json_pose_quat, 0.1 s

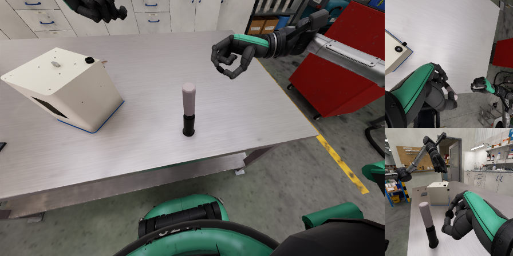R 471 -170 220, -31 70 -64, 68 63 36, 10, tips 18 29 106, 18 63 108, 7 45 65, -10 42 58, -21 41 53. L 538 35 347, -39 -84 -37, -58 -8 81, 20, tips 17 -23 107, 17 -72 107, 7 -44 74, -10 -40 66, -21 -39 59. Base. Camera 169 -18 439, 51 -15 -85, -21 -98 5
{"right": {"position": [0.471, -0.170, 0.220], "rotation": [0.290, -0.294, -0.856, -0.311], "gripper": 0.010, "thumb": [0.018, 0.029, 0.106], "index": [0.018, 0.063, 0.108], "middle": [0.007, 0.045, 0.065], "ring": [-0.010, 0.042, 0.058], "little": [-0.021, 0.041, 0.053]}, "left": {"position": [0.538, 0.035, 0.347], "rotation": [0.562, 0.735, -0.378, 0.023], "gripper": 0.020, "thumb": [0.017, -0.023, 0.107], "index": [0.017, -0.072, 0.107], "middle": [0.007, -0.044, 0.074], "ring": [-0.010, -0.040, 0.066], "little": [-0.021, -0.039, 0.059]}, "base": [0.000, 0.000, 0.000]}

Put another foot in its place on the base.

{"right": {"position": [0.491, -0.158, 0.254], "rotation": [0.327, -0.368, -0.793, -0.358], "gripper": 0.006, "thumb": [0.017, 0.030, 0.105], "index": [0.018, 0.059, 0.106], "ring": [-0.010, 0.042, 0.059]}, "left": {"position": [0.539, -0.001, 0.350], "rotation": [0.637, 0.714, -0.290, 0.025], "ring": [-0.010, -0.041, 0.066]}}
